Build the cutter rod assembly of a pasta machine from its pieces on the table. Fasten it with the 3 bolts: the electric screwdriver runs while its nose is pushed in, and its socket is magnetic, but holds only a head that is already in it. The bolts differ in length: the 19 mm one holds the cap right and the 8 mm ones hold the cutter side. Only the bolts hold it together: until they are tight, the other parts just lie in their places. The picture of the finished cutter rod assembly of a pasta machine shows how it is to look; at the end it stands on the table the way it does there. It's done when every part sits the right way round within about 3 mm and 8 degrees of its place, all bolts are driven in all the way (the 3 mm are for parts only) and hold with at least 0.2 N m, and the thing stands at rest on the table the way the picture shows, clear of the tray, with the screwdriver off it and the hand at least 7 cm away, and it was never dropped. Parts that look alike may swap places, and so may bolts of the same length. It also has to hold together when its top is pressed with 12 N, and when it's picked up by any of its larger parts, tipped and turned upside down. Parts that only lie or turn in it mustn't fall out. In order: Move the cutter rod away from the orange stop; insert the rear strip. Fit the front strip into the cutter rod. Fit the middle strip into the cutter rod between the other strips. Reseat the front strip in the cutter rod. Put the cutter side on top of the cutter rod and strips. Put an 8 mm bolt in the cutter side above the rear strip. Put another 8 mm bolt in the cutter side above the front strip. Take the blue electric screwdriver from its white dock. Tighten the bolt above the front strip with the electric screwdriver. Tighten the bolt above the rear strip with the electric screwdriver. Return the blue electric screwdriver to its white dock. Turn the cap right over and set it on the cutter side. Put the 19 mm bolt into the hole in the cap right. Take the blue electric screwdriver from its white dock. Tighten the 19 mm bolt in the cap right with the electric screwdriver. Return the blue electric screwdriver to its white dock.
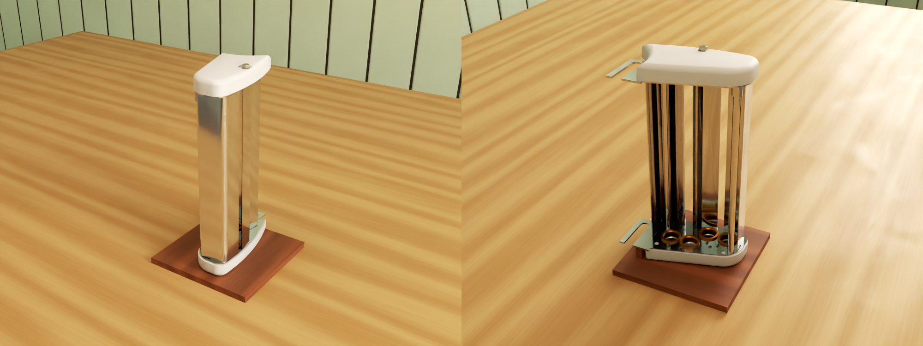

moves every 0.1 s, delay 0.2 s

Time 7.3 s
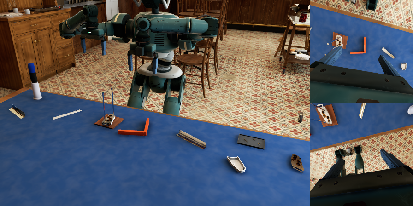C527 R419599592500600501406499535110e369578639 L486606535500600498595500468110e560555549

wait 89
B502500499
B511500496
B526501489
B540501483
B550501479
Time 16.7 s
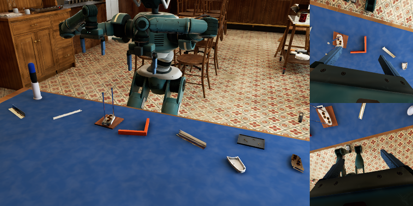C527 R417599589499600501407499536110e367578636 L483605532500600498594500467110e557555543

B552501479
B546502481
B532501487
B515501493
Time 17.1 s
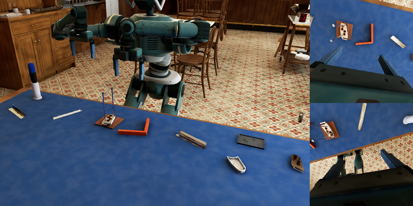C527 R406599573500600501409499542110e360578624 L469606512500600499592499461110e543555520

hold
hold
hold
hold
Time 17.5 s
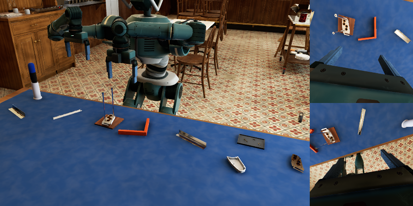C527 R404599572500600501410499543110e358578622 L466605509500600498592500460110e540555516

hold
hold
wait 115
R493504497500503499460e499499507
R481512493500509497500e497497518
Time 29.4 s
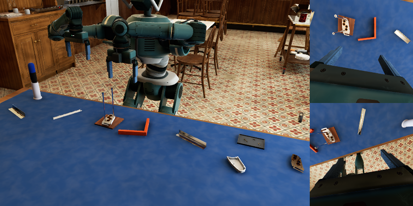C527 R404599571500600501410499543110e358578622 L466606509500600498592500460110e541555516

R470520488500516496500e496496525
R463524485500521495500 Le500503501
R461525484500526494500e498506518
R459526484500530494500
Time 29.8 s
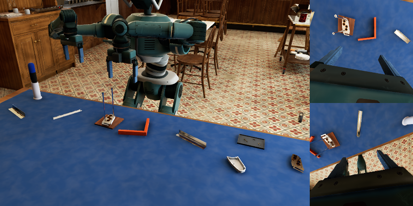C527 R395605568504600501418503557081e357578630 L466605509500600498592499460110e541555516

R460523485500531496500
R461524485502532497500
R461523485502533499500
R463522485503532501500
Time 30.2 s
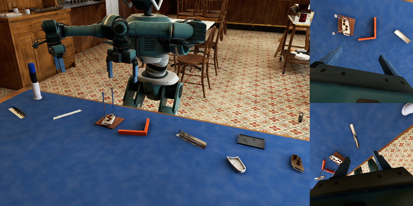C527 R377616560512599498451508587070e357580634 L466606509500600498592500460110e541555516

R464522486503532502500
R463522485503532503500
R462523485504532505500
R460524485505532507500
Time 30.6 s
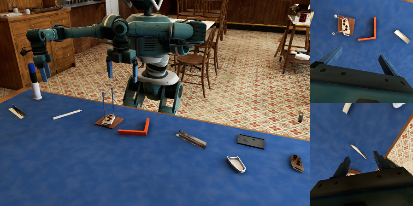C527 R360626554511599497497503600070e357583630 L466606509500600498592500460110e541555516

R460526485505530508500
R459529485505528509500
R464530486504524509500
R472529487503518508500
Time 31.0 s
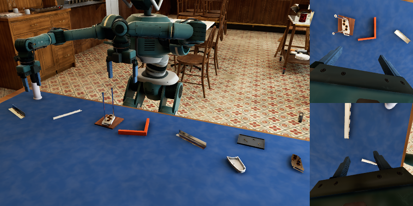C527 R342637548501600502542498591070e360586619 L466606509500600498592500460110e541555516

R480526490502513506500
R485523491502509505500
R491515494501505503500
R497506497
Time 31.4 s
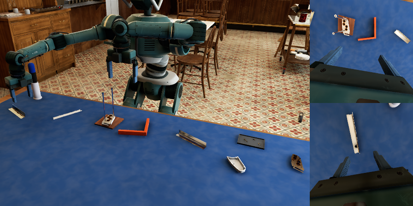C527 R331649543492599508563499577070e364590608 L466606509500600498592499460110e541555516

hold
R501500499
hold
hold
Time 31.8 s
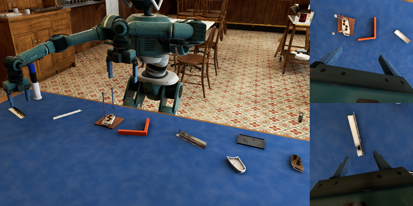C527 R329652542490599509565500576070e365590606 L466606509500600498592500460110e541555516

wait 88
R500500500500500501460
R496504505500501503460
R490511513500501507460
R484516519500501511465
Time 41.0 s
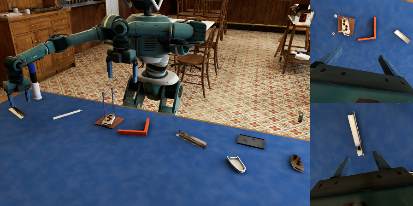C527 R329652542489599509565500576059e365591607 L466606509500600498592500460110e541555516

R483517519499500512500
R485519515499500510500
R488522509500500506500
R491523504
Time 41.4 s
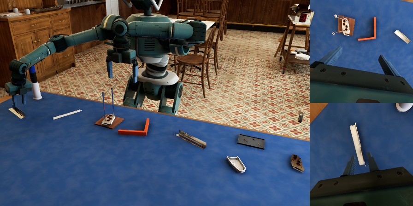C527 R323658549475596508565511575023e362593616 L466606509500600498592500460110e541555516

R494520502500500501480
R497513502
hold
hold
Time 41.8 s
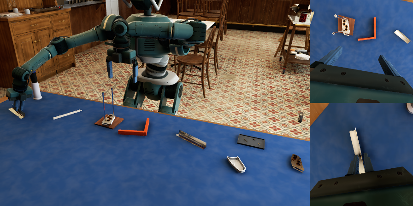C527 R319667551471595508565513575007e363596615 L466606509500600498592500460110e541555516

hold
hold
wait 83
R502495499 L497501503500497500490
R508482497 L491503510500489500500
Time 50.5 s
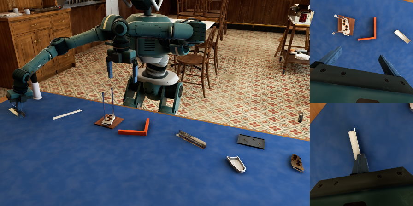C527 R319668551471595508565514575000e363596615 L466606509500600498592500460110e541555516

R516470496500499499500 L485505517500481500500
R527466494499499497500 L483506519500475500500
R536467492498498494500 L483506518499473500500
R541468491497496489500 L484505516499472500500
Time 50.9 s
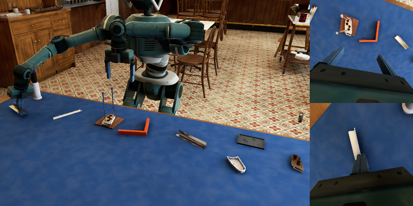C527 R324659550472596508564513575000e361592618 L461607514500600498598499479100e535554516

R545470493496494483500e496488508 L485505515500471500500
R549473496495493479500 L486505515500471500500
R551476501495492477500 L486505515500471501500
R554479506494491475500 L486505516500471501500
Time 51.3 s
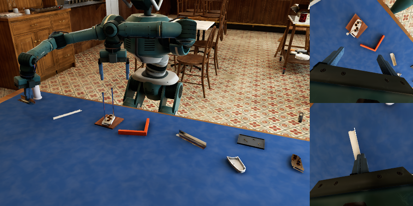C527 R342646547489599501561506579000e359588622 L454610521502600498598499521100e529552517

R553483511494490474500 L486504516500472500500
R553485515494490473500 L486505516500473500500e484494507
R554487518494489472500 L486508514500474501500
R554486520494489472500 L489511512500477501500
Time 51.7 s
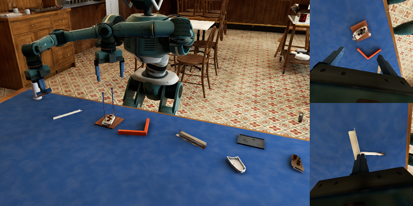C527 R365637550526596494549492587000e358588631 L448612528502600499580499560100e522551519

R555485520495488471500e500502518 L492514508501481500500
R554485519495488472500 L496516504501485500500
R553484519496489472500 L499513501500490501500
R552483520496490474500 L500508501500495500500
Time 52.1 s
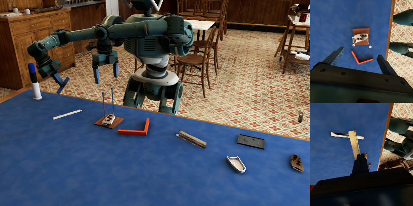C527 R388632559562578495529483594000e358590639 L443617532502600500557499582100e518551520

R551484521497490476500
R550485520498491477500 L500500500500500500500
R547485518499492480500
R540487516499494484500
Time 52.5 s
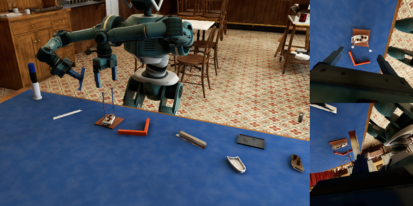C527 R410625568586551503507482598000e358593642 L443620532502600500551499586100e517552520

R533490514499496488500
R526492511500497492500
R518494507500498495500
R509497503
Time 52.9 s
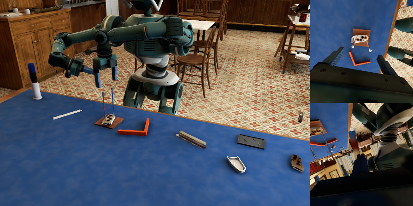C527 R427620575594531511494482598000e359595643 L443620532502600500551499586100e517552520

hold
R500500500
hold
hold
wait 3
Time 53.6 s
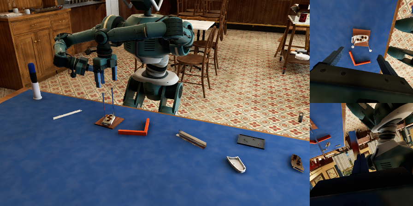C527 R430619576595529511493483598000e359596644 L443620532502600500551499586100e517552520

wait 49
L500501500
L500509500
L501519500
L501523500
L501522500
L500518500
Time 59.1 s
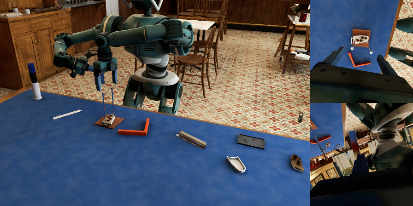C527 R430619576595529511493483598000e359596644 L444626532502600500551499586100e517555519

L500513500500501500495
L500508500
L500502500500500500495
L500500501500500500495
